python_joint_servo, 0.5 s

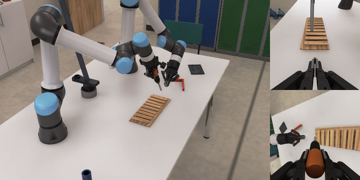R joints 29 6 111 135 68 38, 434 49 231, 7 48 -88, -6 -88 -48, 33. L joints -23 6 139 119 46 55, 437 251 64, -2 -76 -65, -100 3 1, 2. Camera 1014 -1300 1013, -40 76 -52, 89 45 -2
right.servo_j([0.514, 0.098, 1.937, 2.353, 1.184, 0.662])
right.gripper.move(0.033)
left.servo_j([-0.397, 0.107, 2.427, 2.083, 0.803, 0.966])
left.gripper.move(0.002)

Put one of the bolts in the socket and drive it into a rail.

right.servo_j([0.603, 0.242, 1.830, 2.440, 1.134, 0.711])
right.gripper.move(0.015)
left.servo_j([-0.398, 0.108, 2.428, 2.082, 0.802, 0.963])
left.gripper.move(0.000)
